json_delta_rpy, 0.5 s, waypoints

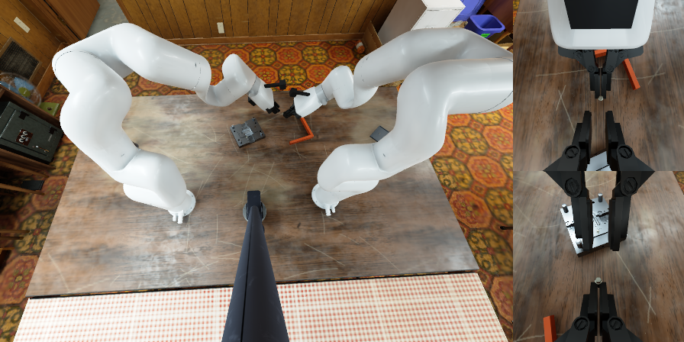R 435 -183 126, -1 73 -68, 100 -1 -2, 2. L 438 -111 168, 0 -63 -78, -100 0 0, 15. Camera -104 -3 782, 36 -2 -93, -5 -100 0

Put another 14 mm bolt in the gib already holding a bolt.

{"right": {"position": {"x": 1.8, "y": 36.0, "z": -12.0}, "rotation": {"roll": 3.0, "pitch": -0.8, "yaw": 0.2}, "grip": 0.00}, "left": {"position": {"x": -0.2, "y": -4.0, "z": -6.0}, "rotation": {"roll": -0.3, "pitch": -0.1, "yaw": 0.0}}}
